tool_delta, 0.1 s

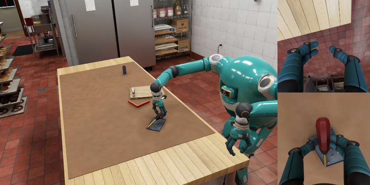R 89 858 1333, 10 99 11, 68 1 -74, 24, tips 0 -21 145, 12 21 146, -12 21 146. L 431 776 831, 0 100 0, 100 0 6, 29, tips 0 24 145, 12 -22 146, -12 -23 146. Base. Camera 1669, -3 45 89, 100 7 0

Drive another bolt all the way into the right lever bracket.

R502495499500500497485t500521491i500483494m500481493 L500500500500500500500t500500500i500499500m500500500 B500500500
